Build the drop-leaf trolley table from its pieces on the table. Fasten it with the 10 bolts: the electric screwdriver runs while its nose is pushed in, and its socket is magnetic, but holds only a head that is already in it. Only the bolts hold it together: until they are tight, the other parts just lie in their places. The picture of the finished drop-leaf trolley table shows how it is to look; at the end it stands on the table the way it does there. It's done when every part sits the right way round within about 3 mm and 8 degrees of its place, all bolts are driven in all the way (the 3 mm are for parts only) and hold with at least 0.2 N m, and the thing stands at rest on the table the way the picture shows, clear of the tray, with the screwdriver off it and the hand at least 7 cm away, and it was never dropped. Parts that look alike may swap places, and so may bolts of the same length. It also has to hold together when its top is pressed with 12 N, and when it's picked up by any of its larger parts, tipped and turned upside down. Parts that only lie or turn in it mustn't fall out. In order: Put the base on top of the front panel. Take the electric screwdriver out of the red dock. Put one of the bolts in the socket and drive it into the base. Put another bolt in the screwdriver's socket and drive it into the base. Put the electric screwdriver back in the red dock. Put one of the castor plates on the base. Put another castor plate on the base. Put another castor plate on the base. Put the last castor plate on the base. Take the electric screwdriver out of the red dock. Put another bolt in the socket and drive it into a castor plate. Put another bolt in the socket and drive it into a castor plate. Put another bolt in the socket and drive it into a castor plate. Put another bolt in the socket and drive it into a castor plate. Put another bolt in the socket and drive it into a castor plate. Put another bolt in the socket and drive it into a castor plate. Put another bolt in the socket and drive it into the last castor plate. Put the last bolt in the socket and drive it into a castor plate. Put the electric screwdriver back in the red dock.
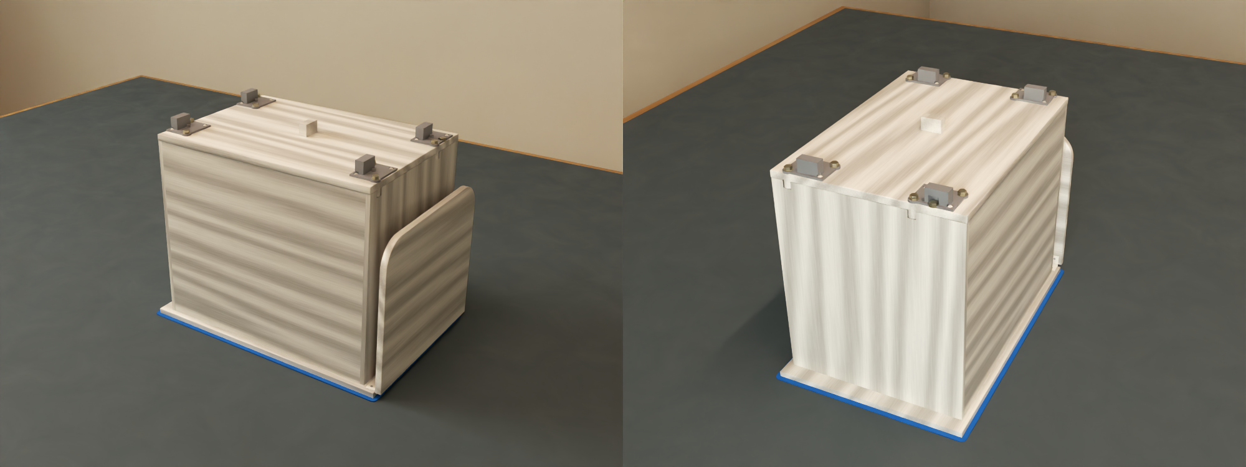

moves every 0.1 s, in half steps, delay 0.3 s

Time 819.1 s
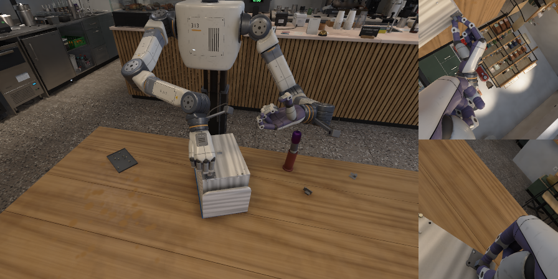C538 R501625364503600496516495401000t515540623i516556624m506544568r490541560l479540555e432576446 L544572377436426478573433513033t515486609i515420610m507456574r490460566l479461559e600613471

R500502500t500497500i499507501
hold
R500496500i499506501
R499486498
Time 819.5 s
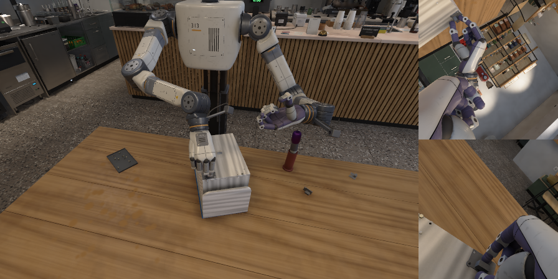C538 R501625364503600496517496401005t514533624i516561625m506544574r490540566l479539560e432576446 L544572377436426478573433513033t515486609i515420610m507456574r490460566l479461559e600613471

R501472497i500502500
R500462500i500498499
R501460502i501497499
R500464500i500497500
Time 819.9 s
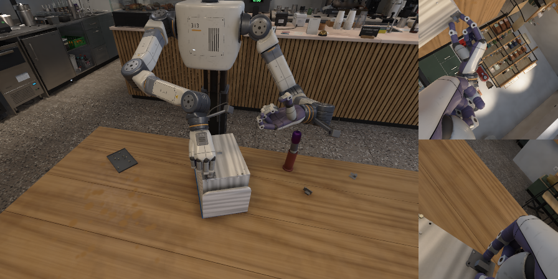C538 R501623364503600496516496401010t514531624i515567626m506544574r490540566l479539560e432575446 L544572377436426478573433513033t515486609i515420610m507456574r490460566l479461559e600613471

R502474499
R500486500
hold
hold
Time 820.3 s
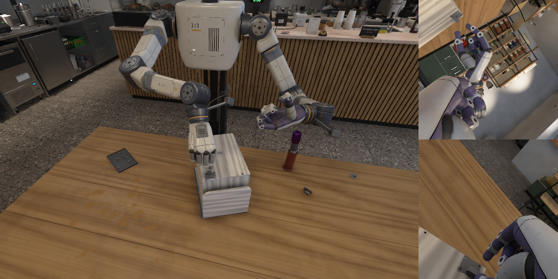C538 R501616364503600496516496401008t514531624i515564625m506544574r490540566l479539560e431572445 L544572377436426478573433513033t515486609i515420610m507456574r490460566l479461559e600613471

hold
hold
hold
hold
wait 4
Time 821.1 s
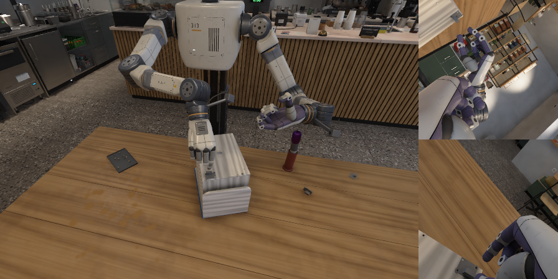C538 R501615364503600496517496401008t514531624i515563626m506544574r490540566l479539560e431572445 L544572377436426478573433513033t515486609i515420610m507456574r490460566l479461559e600613471

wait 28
R500490500
R500476500
R500464500
R500464500
R500472500
hold
hold
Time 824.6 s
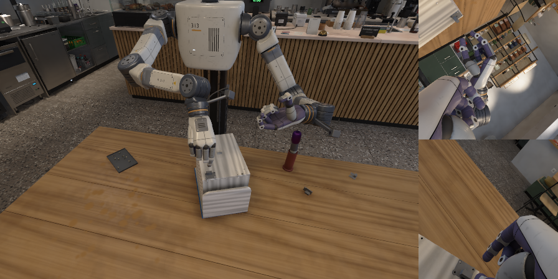C538 R501610364503600496516496401008t514531624i515563626m506544574r490540566l479539560e431569444 L544572377436426478573433513033t515486609i515420610m507456574r490460566l479461559e600613471

hold
hold
B500499500
B500491500
B500481500
